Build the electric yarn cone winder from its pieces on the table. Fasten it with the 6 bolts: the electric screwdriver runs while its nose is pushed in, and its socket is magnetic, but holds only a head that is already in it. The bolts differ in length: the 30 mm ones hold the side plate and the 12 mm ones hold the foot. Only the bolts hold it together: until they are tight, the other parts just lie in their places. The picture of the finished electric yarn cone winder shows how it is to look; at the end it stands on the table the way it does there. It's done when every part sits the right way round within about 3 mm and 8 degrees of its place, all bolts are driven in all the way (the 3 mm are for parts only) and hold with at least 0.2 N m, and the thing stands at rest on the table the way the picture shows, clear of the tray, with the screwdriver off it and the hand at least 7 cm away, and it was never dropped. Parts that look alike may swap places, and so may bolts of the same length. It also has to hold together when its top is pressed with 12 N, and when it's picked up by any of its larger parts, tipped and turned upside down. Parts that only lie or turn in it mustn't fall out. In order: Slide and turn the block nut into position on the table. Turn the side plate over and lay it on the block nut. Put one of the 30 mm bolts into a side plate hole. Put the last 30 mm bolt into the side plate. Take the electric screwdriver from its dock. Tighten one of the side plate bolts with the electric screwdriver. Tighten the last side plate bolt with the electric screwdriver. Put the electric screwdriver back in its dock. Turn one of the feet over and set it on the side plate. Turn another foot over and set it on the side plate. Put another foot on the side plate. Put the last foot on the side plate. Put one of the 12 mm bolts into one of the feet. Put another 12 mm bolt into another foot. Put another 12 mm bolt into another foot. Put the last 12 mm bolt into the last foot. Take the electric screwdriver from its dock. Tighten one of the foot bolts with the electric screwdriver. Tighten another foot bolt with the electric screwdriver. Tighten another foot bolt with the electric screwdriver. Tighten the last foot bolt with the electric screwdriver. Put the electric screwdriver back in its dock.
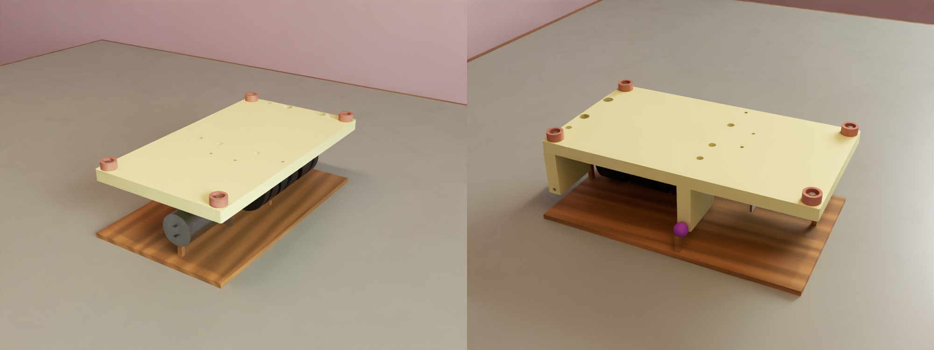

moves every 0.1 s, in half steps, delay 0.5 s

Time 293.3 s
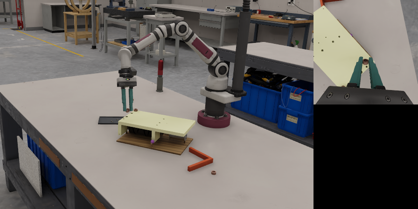C519 R473641635510591459406495466018

R490502498464504487500
R490504498463506489500
R492506499463506489500
R492508501464506487500
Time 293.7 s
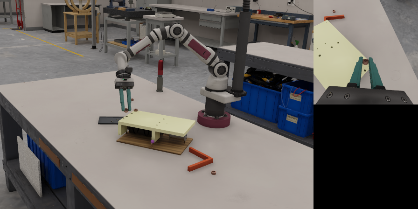C519 R471641634516574435404495471018

R490510500464504487500
R490510500465504490500
R492512501469506490500
R494516501471504491500
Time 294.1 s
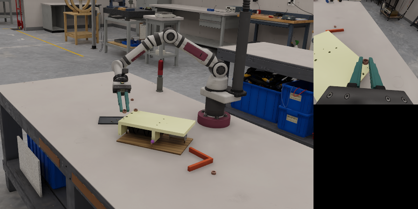C519 R469642634518556419403496476018

R494522501479504492500
R496524501487502496500
R498524500492502499500
R500524500
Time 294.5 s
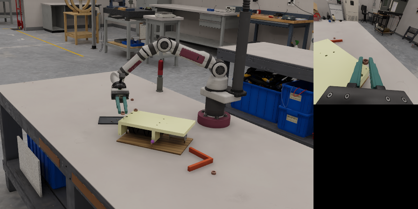C519 R467644634519533407402498480018

R500516500
hold
hold
hold
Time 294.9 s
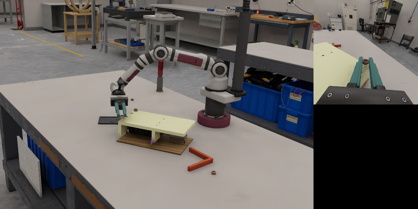C519 R467648634518521404402499481018

hold
hold
hold
hold
hold
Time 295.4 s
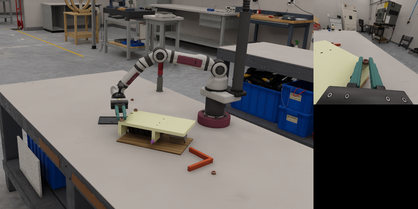C519 R467650634518521404402499482018

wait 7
R500502500
hold
R498504500
hold
R500502500
hold
hold
hold
hold
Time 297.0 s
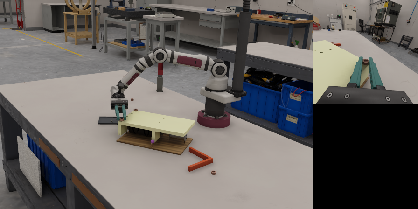C519 R466651634518521404402499481018

R500500500500500500515
hold
hold
hold
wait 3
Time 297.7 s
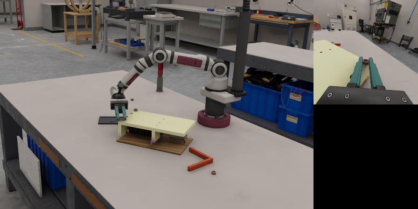C519 R466651634518521404402499482030

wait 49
R505488497502498500500
R509476494504498501504
R521468483507494505500
R533466473510492510500
R549468462516488513497
R566474451522484516500
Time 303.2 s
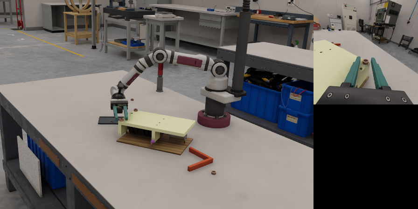C519 R467650634518521404402499481033

R575482444523480518500
R580490441525480519500
R579494443525480519500
R577496445525480521500
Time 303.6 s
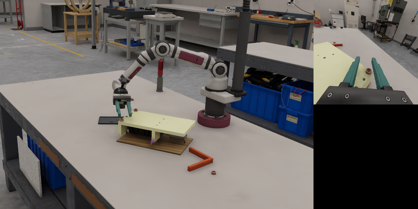C519 R473643629521530407403495476037

R577498445527480521500
R579502445527480519500
R579506447525480519500
R578508449525480521500
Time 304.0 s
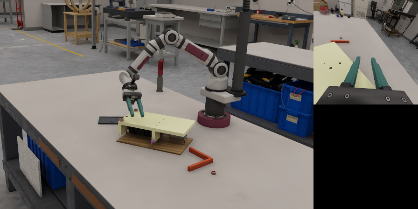C519 R489641617527548417408488463034

R576510449525480521500
R576514449525480519500
R575516446525480519500
R575518446525482519500
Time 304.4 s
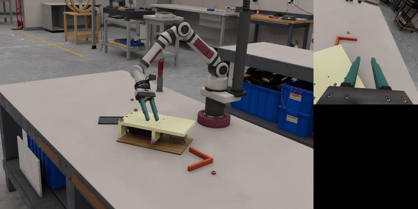C519 R505641605529567432416483448034

R575524446525482521500
R575528446523482520500
R575530446523480518500
R575532444523482518500
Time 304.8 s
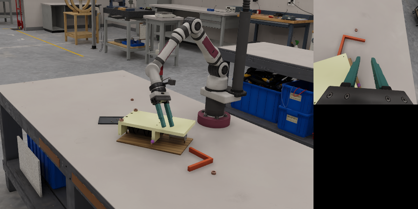C519 R521644595527582450427483433034

R575534444525482519500
R575538446523482518500
R568544449523482518500
R561548452521484518500
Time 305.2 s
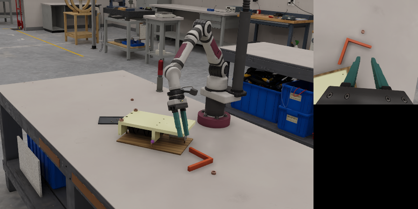C519 R536650583520593469440486422034

R552550461518486515500
R540550471512490510500
R526546480507494505500
R516538489504496503500
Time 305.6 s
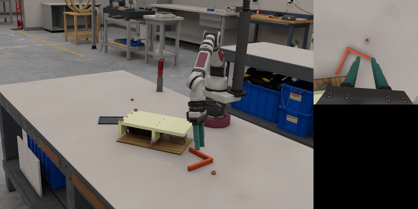C519 R551658572509599488452494413034

R507522493
hold
R500502500
hold
